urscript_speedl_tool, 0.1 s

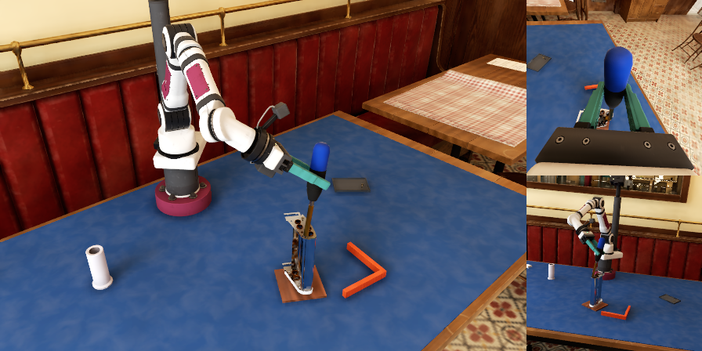R 114 492 787, 81 57 14, 24 -10 -97, 34. Camera 804, 0 52 85, 100 0 0

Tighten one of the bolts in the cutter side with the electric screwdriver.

speedl(in_tool([-0.011, 0.003, 0.004, 0.00, 0.00, 0.00]), a=5)
rq_move(255)
